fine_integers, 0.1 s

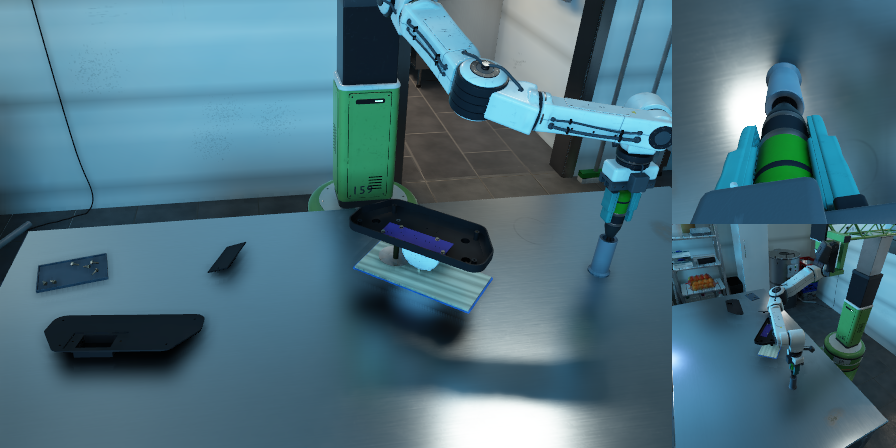R 741 391 154, 0 0 -100, -1 -100 0, 35. Base. Camera 1739 -351 844, -83 12 -55, 14 99 0
74056,39131,15391,31414,-143,40,3525,0,0,0

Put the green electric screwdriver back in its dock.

73961,39099,14498,31423,-144,76,39,-2,16,0
